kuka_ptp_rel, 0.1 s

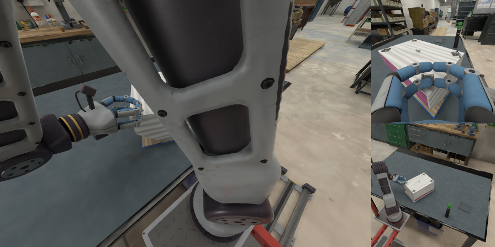R joints -46 15 131 -56 94 -118, 649 47 188, 24 -93 -26, -97 -25 0, 0, tips 19 -8 130, 18 6 130, -18 8 131, -18 -9 131. Torso joints 223. Base. Camera 311 138 436, 53 -45 -72, -65 -76 0

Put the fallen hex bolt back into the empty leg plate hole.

GRIP(7.0)
SET_thumb({thumb_x 0.0, thumb_y -2.3, thumb_z 1.1})
SET_index({index_x 0.0, index_y 3.0, index_z 0.9})
SET_middle({middle_x 0.0, middle_y 3.0, middle_z 1.0})
SET_ring({ring_x 0.0, ring_y -3.0, ring_z 1.0})
